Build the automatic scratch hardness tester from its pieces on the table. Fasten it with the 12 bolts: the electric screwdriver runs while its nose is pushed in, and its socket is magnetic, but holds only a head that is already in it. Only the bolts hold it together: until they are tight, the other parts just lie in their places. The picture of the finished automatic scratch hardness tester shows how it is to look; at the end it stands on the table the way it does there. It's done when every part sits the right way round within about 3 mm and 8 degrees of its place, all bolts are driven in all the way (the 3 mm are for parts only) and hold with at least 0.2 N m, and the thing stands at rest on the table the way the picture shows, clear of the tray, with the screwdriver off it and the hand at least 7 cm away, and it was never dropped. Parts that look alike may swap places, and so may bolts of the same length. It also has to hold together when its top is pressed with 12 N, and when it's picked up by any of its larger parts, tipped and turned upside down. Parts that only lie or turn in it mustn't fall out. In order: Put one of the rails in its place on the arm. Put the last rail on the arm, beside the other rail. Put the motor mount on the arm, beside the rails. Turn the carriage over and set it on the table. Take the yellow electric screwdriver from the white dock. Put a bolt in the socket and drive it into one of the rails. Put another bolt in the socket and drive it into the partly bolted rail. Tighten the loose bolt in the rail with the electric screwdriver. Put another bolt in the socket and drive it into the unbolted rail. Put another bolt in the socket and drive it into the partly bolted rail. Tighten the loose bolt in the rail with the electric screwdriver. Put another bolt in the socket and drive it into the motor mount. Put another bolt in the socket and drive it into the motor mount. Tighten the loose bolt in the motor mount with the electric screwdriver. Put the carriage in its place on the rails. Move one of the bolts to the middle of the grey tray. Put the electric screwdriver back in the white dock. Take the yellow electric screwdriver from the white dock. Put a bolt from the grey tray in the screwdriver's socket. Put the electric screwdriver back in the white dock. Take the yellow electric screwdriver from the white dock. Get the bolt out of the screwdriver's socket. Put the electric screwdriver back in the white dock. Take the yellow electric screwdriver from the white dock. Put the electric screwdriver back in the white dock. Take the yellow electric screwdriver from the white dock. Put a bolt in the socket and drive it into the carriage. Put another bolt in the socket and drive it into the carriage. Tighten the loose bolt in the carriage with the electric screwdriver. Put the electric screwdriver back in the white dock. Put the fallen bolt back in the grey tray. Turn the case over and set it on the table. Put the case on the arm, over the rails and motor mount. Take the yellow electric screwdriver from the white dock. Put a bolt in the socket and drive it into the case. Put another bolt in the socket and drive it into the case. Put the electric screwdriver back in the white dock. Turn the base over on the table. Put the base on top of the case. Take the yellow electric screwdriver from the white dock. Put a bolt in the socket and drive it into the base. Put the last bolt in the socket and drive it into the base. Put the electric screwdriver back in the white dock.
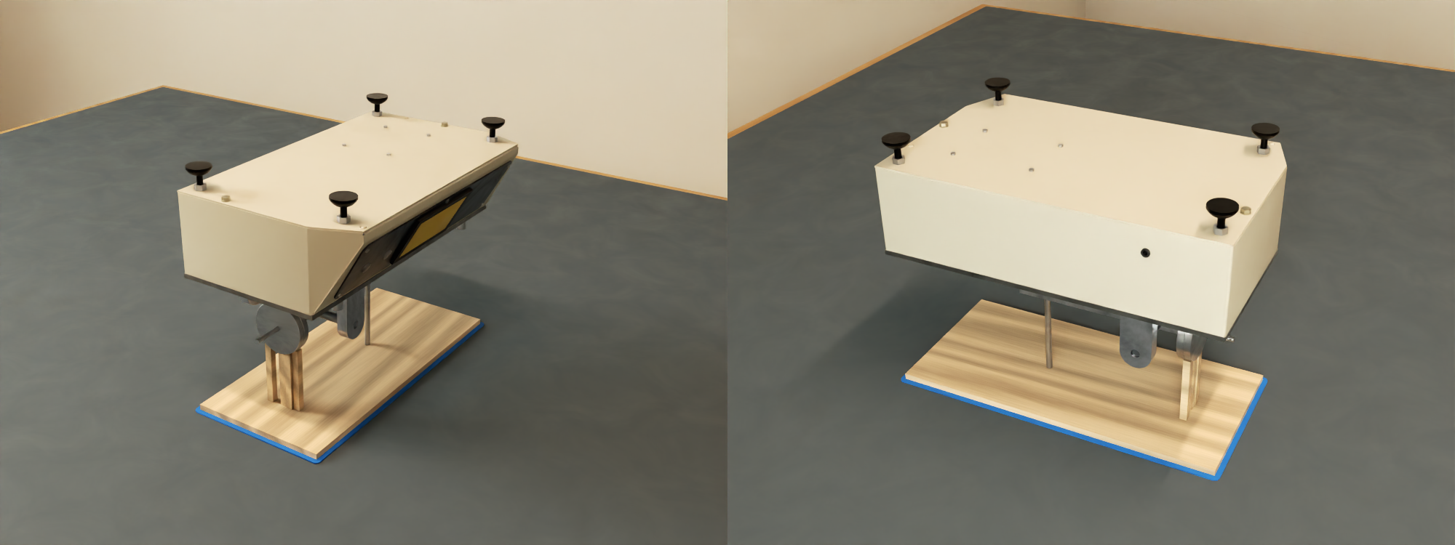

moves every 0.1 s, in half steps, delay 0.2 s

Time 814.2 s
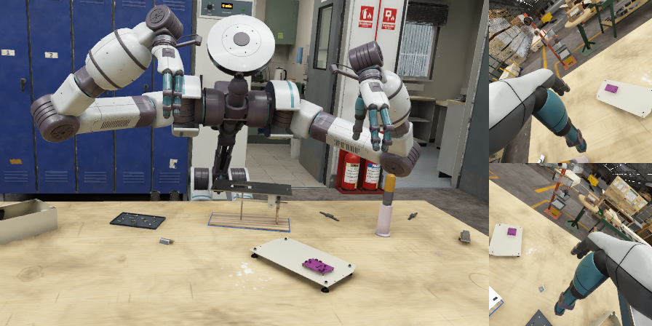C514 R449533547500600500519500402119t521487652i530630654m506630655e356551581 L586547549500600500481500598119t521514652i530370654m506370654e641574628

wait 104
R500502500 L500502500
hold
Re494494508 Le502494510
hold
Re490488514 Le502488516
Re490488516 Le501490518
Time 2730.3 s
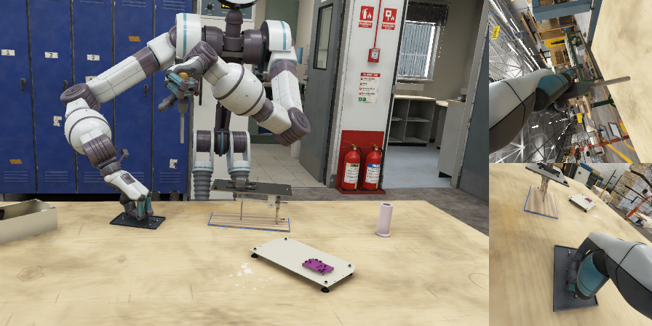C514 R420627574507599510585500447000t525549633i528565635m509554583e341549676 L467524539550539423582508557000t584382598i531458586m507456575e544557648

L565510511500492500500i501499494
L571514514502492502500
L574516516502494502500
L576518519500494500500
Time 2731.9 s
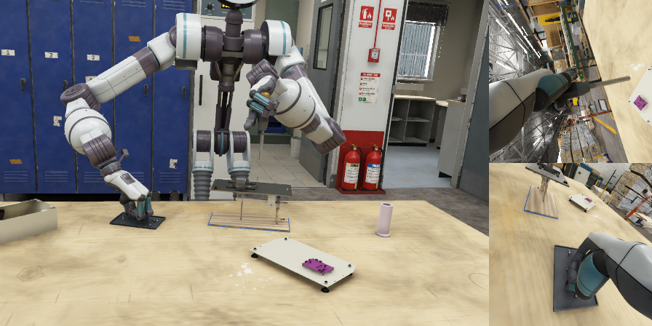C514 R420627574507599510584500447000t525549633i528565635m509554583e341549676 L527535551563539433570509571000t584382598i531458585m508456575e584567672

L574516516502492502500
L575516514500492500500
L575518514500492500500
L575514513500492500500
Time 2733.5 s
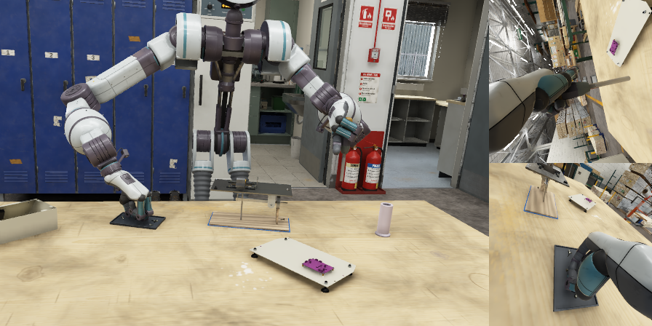C514 R421627574507599510584500447000t525549633i528565635m509554583e341549676 L593550563575540448553510584000t584382598i531458585m508456574e617564708

L575516513502494500500
Rt499502499 L573516514502494500500
L571516514500492502500
L569520513500492502500
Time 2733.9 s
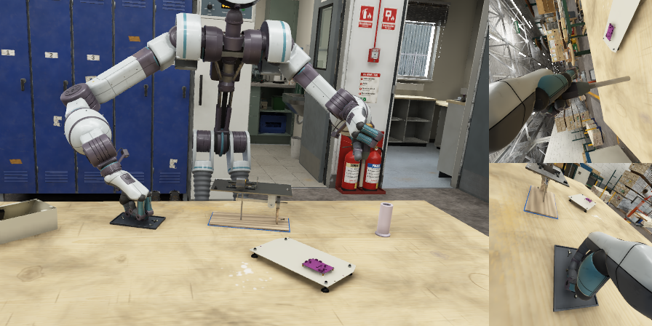C514 R421628574507599510585500447000t525549633i528565635m509554583e341549676 L609554565578540451549510587000t584382598i531458585m508456574e623561715

Rt500503499 L563520512500494500500
L553520510500496500500
L543518508500496500500
L531512508
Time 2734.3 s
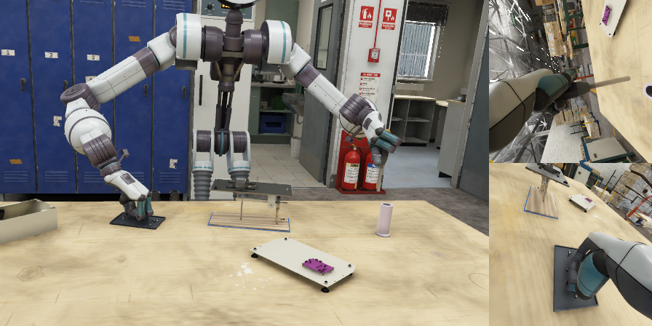C514 R421628574507599510585500447000t524549633i528564635m509554583e341549676 L624558568580540455545510589000t584382598i531458585m508456574e626559721

L517512505502498502500
L510510502
hold
hold
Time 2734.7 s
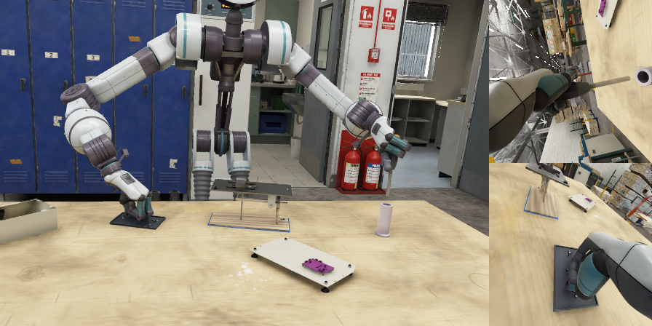C514 R420627574507599510585500447000t524549633i528565635m509554583e341549676 L631562570581540457543510590000t584382598i531458585m508456574e627558725

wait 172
Rt501503499
hold
hold
hold
hold
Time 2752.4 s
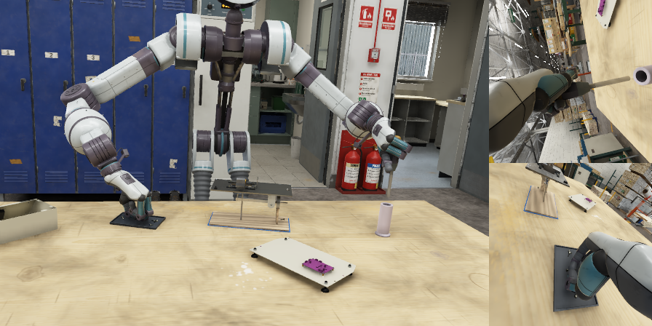C514 R420627574507599510585500447000t524549633i528565635m509554583e341549676 L631562570581540457543510590000t584382598i531458585m508456574e627559725

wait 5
L500504500
L500512498
L500530498500500500500
L500546500
L500560502e486520509
L500562502
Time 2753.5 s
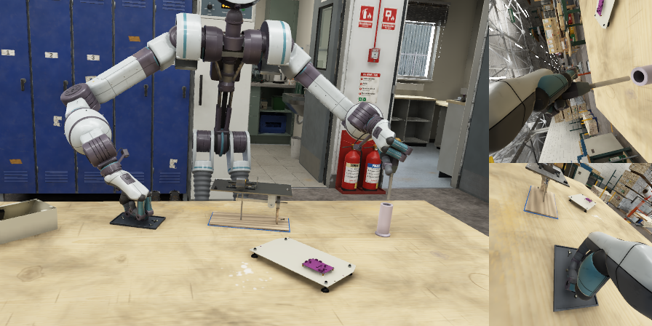C514 R420627574507599510585500447000t524549633i528565635m509554583e341549676 L632565570581540457543510590000t584382598i531458585m508456574e626560725

L500564502
L500564502
L500554500
L500544500i500499495m500495494
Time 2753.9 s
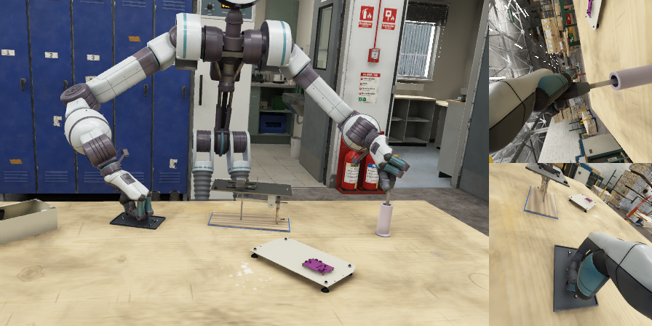C514 R420627574507599510585500447000t524549633i528565635m509554583e341549676 L632579570581540457542510590000t584382598i531458585m508456574e622565728

L500528500
L500516500
L498508500
hold
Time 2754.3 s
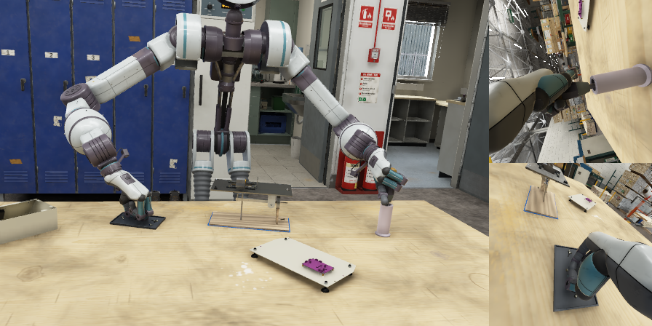C514 R420627574507599510585500447000t524549633i528565635m509554583e341549676 L632588570581540457543510590000t584382598i531458585m508456574e619569729

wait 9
L500500500
L500502498
L500506498
L498508500
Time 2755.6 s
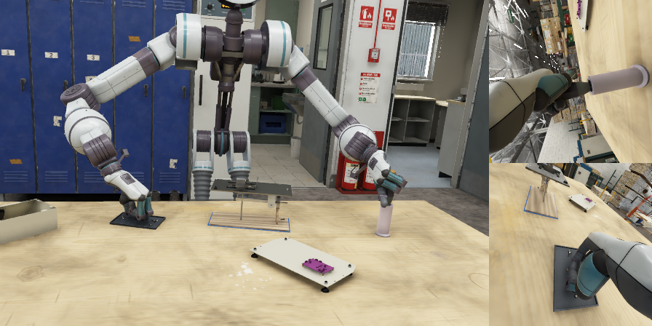C514 R420627574507599510585500447000t524549633i528565635m509554583e341549676 L632589570581540457543510590000t584382598i531458585m508456574e618570729

L498510500
L500510500
L500510500
L500510502
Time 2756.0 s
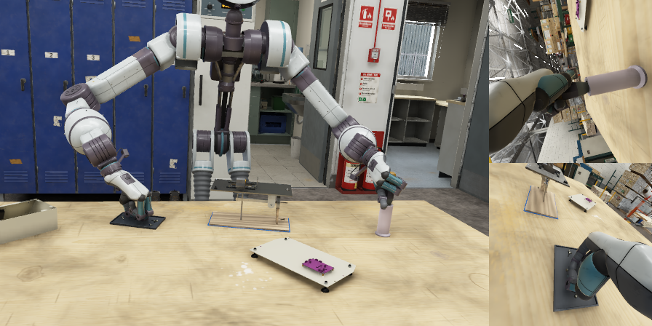C514 R420627574507599510585500447000t524549633i528565635m509554583e341549676 L632591570581540457543510590000t584382598i531458585m508456574e617571729

L500508500
R500500500 L500500500
hold
hold
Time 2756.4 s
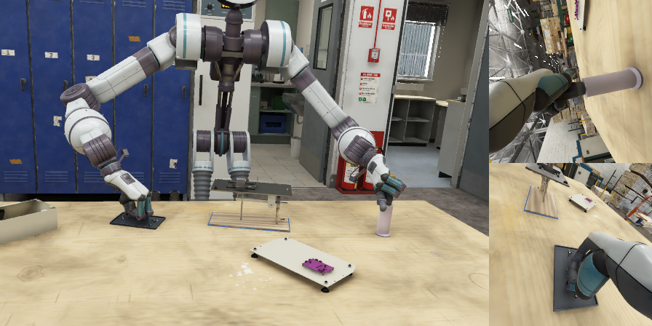C514 R420627574507599510585500447000t525549633i528565635m509554583e341549676 L632593570581540457542511590000t584382598i531458585m508456574e616571729

hold
hold
hold
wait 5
L502500500
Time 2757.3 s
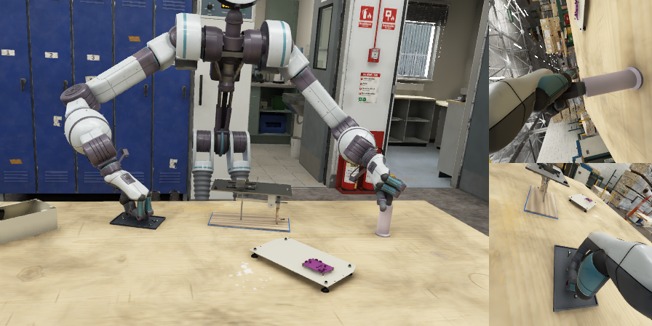C514 R420627574507599510585500447000t525549633i528565635m509554583e341549675 L631593570581540457542510590000t584382598i531458585m508456574e617571729

L502500500500500498500i500497504m500496505
Li500479529m499486535
Li501454539m499455558
Li501445536m500448553
Li501458516m500457529
Li502483507m500479508
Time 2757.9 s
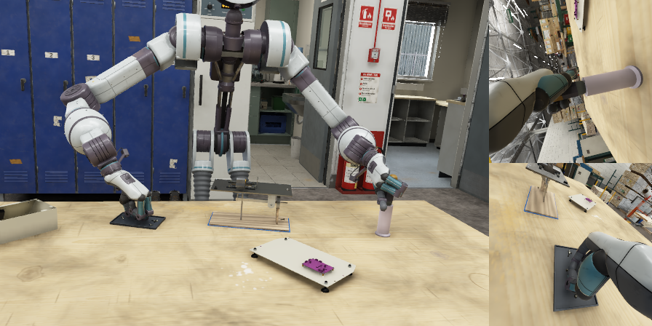C514 R420627574507599510585500447000t525549633i528565635m509554583e341549675 L632592570581540457543510590000t584382598i532441611m507445608e617571729

Li501493502m500488502
Li500498501
hold
hold
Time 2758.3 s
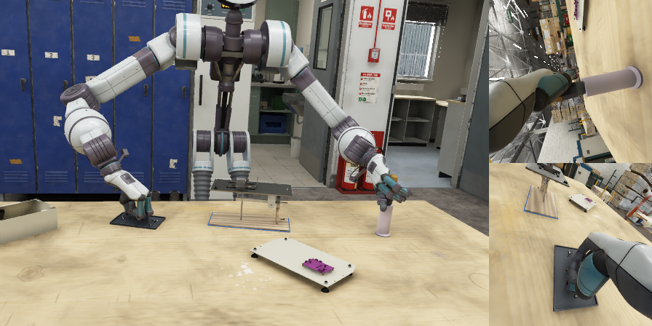C514 R420627574507599510585500447000t525549633i528565635m509554583e341549675 L632593570581540457543510590000t583382598i533401630m507400637e617571729

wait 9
L500502500
L498502500
L496500499
L494500499
L494500499
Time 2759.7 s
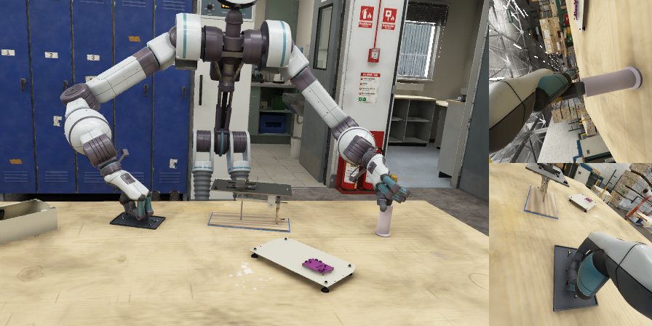C514 R420627574507599510585500447000t525549633i528565635m509554583e341549675 L631593570581540457543510590000t583382599i533399629m507395637e617571729

L494502501
L494500501
L488500500
L484500499
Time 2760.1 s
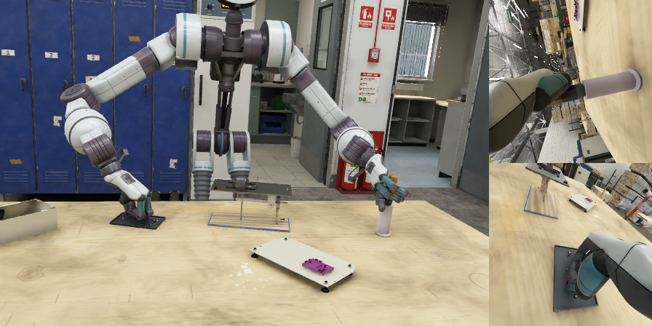C514 R421627574507599510585500447000t525549633i528565635m509554583e341549675 L630593570581540457543510590000t583382599i533399629m507395637e616572729

L473498501
L464494505500500498500
L457488512501500494500
L455484520502500492500
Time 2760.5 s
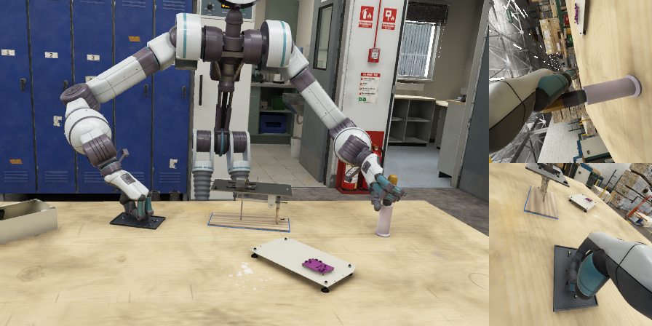C514 R421627574507599510585500447000t525549633i528565635m509554583e341549675 L626592570581540457543510590000t583382599i533399629m507395637e615573728

L462484519499500494500
L473488513499500496500
L486494508501500496500
hold
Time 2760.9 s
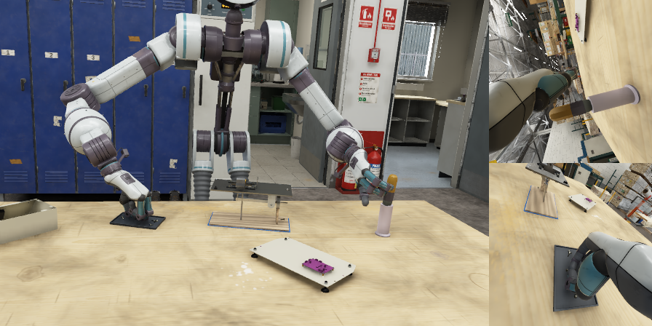C514 R420627574507599510585500447000t525549633i528565635m509554583e341549675 L617589574583536457543508590000t583382599i533399629m507395637e613575730

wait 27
Rt500503499
hold
hold
hold
hold
hold
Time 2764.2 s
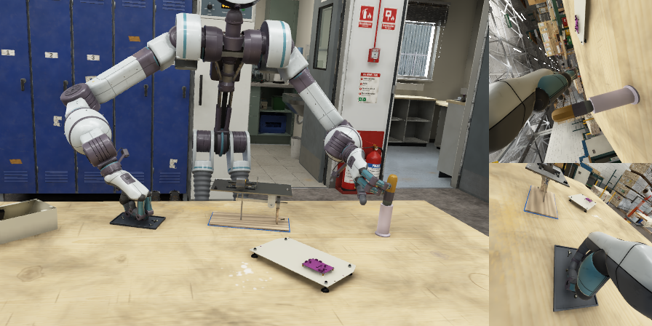C514 R420627574507599510585500447000t524549633i528565635m509554583e341549675 L616589574583535457543507590000t583382599i533399629m507395637e612576730

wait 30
L504502499
L510504500
L520506500
L531508500
L538508501
L540508502500500502500
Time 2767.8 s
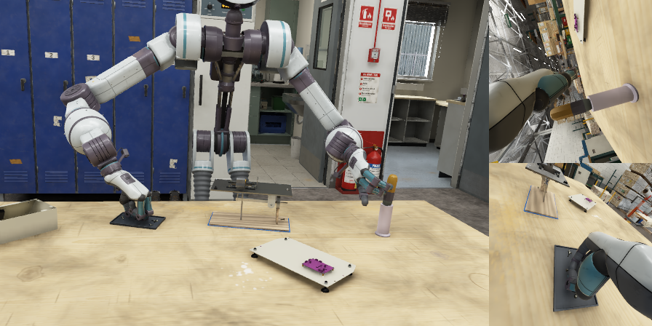C514 R420627574507599510585500447000t524549633i528565635m509554583e341549675 L618589574583535457543507590000t583382599i533399629m507395637e613575731

L537508499
Ri501497498 L531506500
L526502501
L520500502
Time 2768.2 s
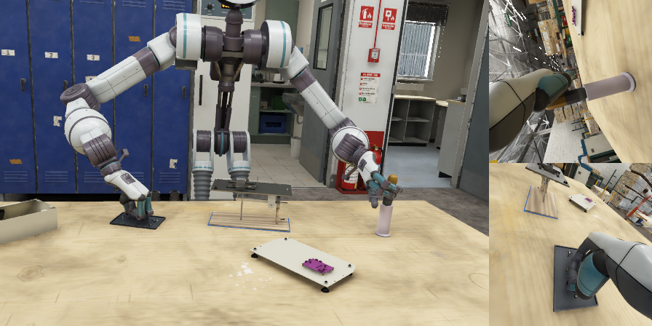C514 R421627574507599510585500447000t524549633i528565635m509554583e341549675 L626591574583536457543507590000t583382599i533399629m507395637e615573732

L514500501
L508502500
hold
L502500500
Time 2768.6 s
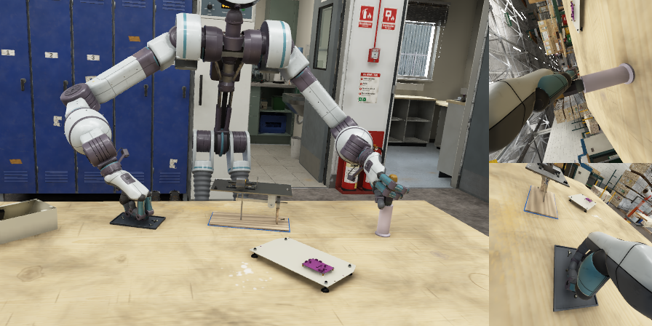C514 R420627574507599510585500447000t524549633i528565635m509554583e341549675 L631591575583536457543507590000t583382599i533399629m507395637e617572733

Li500507498m500507497
Li500516492m500518491
Li500516492m500517490
Li500514490m500516489
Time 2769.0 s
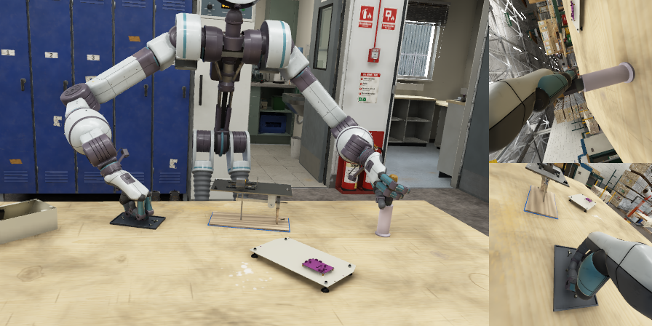C514 R420627574507599510585500447000t524549633i528565635m509554583e341549675 L631591575583536457543507590000t583382598i533401629m507396637e617571733

Li499512489m500513488
Li500511488m500512487
Li500500501m500511487
Lm500509486
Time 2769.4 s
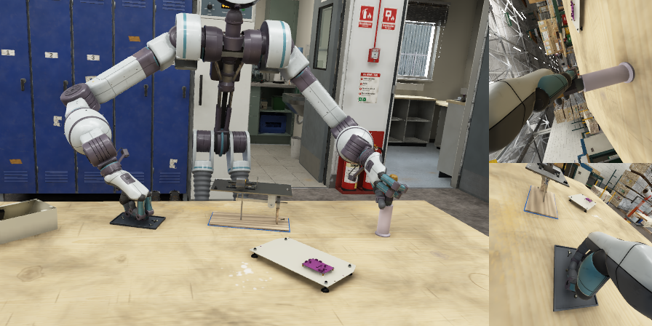C514 R420627574507599510585500447000t524549633i528565635m509554583e341549675 L631591575583536457543507590000t583382598i532420617m507418623e617571733

Lm500509486
Lm500508485
Li500502498m500502497
Lm500500499
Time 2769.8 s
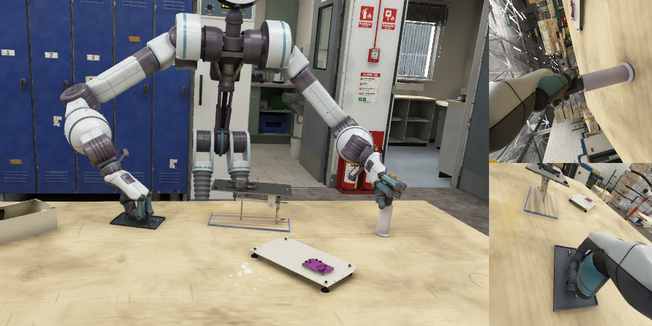C514 R420627574507599510585500447000t524549633i528565635m509554583e341549675 L631591575583536457543508590000t584382598i532420618m507431605e617571733

Li500503497m500500499
L502500500i500504496m500501498
Li500504496m500501497
Li500504495m500501497
